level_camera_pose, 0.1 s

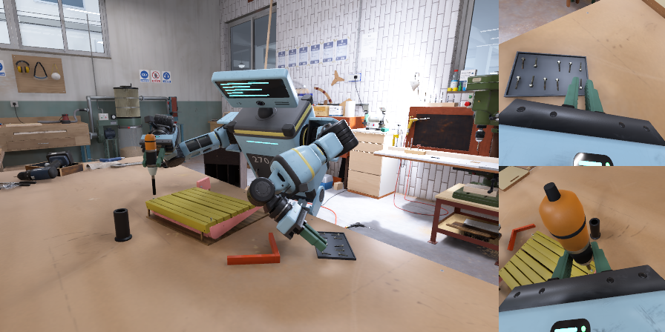R -331 197 938, 1 57 -82, -100 -1 -2, 35. L 187 362 681, 76 60 -25, -31 0 -95, 13. Base. Camera 1153, 0 22 98, 100 0 0
R417549485501557418400499498035 L547590420576560475469500405013 B500500500

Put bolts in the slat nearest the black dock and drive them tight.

R425547479504557418400500495000 L547591420
